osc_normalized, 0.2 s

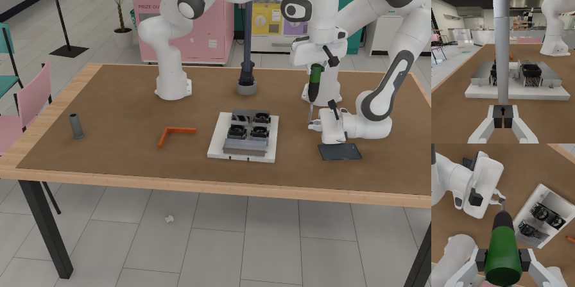R 452 270 335, 1 1 -100, 44 -90 0, 37. L 449 278 103, 0 -100 -1, -100 0 -1, 2. Camera 1746 107 939, -80 -12 -59, -13 99 -3

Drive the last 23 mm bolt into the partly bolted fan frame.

[0.000, 0.001, -0.010, 0.000, 0.000, 0.000, 1.00, 0.000, 0.000, 0.000, 0.000, 0.000, 0.000, 0.89]
